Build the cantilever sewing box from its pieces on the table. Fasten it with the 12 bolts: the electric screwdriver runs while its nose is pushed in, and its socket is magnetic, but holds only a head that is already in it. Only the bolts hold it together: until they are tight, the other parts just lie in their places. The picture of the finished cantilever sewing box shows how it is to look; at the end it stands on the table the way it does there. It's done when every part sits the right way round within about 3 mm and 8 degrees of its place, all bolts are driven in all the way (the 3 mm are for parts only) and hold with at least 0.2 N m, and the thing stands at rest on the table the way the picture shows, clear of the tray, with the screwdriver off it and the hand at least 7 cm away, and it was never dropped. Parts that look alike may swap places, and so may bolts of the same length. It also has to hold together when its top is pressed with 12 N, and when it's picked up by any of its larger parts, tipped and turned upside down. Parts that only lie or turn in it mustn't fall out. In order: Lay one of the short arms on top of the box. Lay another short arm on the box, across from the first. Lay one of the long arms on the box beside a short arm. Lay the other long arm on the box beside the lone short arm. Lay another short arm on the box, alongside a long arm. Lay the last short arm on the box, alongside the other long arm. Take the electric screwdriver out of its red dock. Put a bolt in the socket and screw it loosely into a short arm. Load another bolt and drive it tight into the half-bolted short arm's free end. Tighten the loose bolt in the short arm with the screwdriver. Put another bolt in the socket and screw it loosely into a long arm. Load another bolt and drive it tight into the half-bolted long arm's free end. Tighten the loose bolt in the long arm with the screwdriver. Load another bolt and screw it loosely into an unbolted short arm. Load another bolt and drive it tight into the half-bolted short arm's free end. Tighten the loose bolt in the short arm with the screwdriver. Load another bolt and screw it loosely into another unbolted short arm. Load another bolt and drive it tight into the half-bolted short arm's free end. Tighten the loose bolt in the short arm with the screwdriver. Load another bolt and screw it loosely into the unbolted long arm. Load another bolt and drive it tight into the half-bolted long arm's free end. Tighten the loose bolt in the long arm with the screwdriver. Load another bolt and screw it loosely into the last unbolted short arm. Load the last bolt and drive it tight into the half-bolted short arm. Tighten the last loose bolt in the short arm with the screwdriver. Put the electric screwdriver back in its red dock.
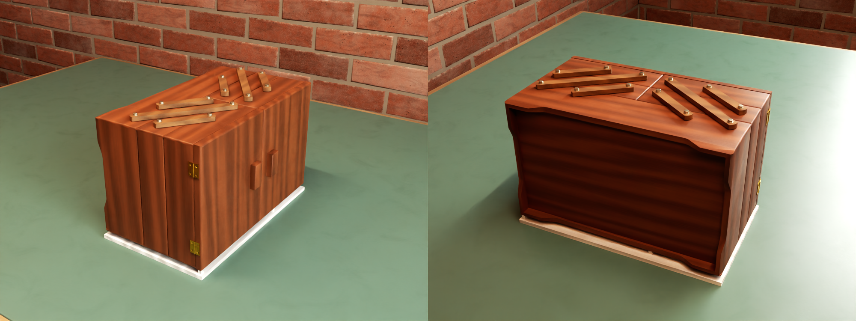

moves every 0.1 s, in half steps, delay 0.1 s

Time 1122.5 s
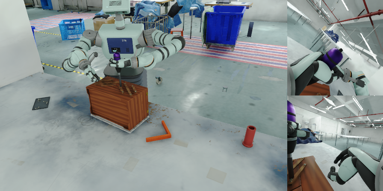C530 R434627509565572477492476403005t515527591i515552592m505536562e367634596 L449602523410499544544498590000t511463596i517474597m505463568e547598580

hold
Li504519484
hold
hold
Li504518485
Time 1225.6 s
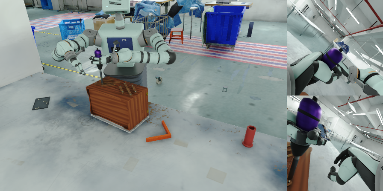C530 R417619511543589483526470408004t515527591i515552592m505536562e355615597 L423599526401496511511497599000t511463596i517473598m505463568e533619576

Li503516487
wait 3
Li503517487
hold
hold
Li504519484
hold
L502498502
L502494502i504518485
L502492502
Li504517486
hold
hold
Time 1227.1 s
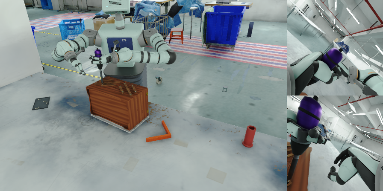C530 R417619511543589483526470408004t515527591i515552592m505536562e355615597 L423599526401495510511497599000t511463596i517474597m505463568e534619576

hold
hold
hold
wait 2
Li503516487
hold
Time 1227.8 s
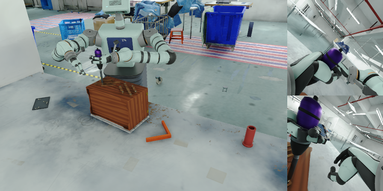C530 R417619511543589483526470408004t515527591i515552592m505536562e355615597 L423599526401495510511497599000t511463596i517474597m505463568e534619576

hold
Li503517487
hold
Li504517486
Li504519484
hold
Li504517486
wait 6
Li503516487
hold
hold
hold
hold
Li503517487
hold
hold
Li504519484
hold
hold
Li504518486
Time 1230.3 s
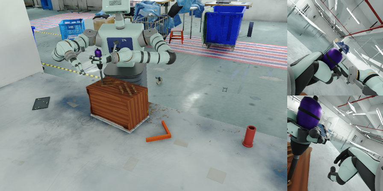C530 R417619511543589483526470408004t515527591i515552592m505536562e355615597 L423599526401495510511497599000t511463596i517474597m505463568e534619576

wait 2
Li504519484
hold
L498496504
L496496506i504518486e496496496
hold
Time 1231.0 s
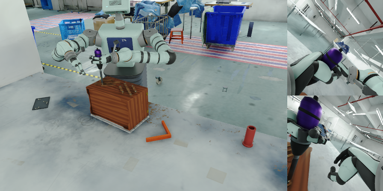C530 R417619511543589483526470408004t515527591i515552592m505536562e355616597 L423599526401495510511497599000t511463596i517474597m505463568e533619575

hold
L500498504i504519484
L500500506
hold
Li504518486
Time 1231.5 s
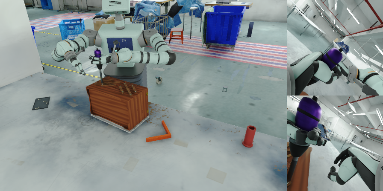C530 R417619511543589483526470408004t515527591i515552592m505536562e354616597 L422599526401495510511496599000t511463596i517474597m505463568e533619576

hold
hold
Li504519484
hold
hold
Li504518486
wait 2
Li504519484
hold
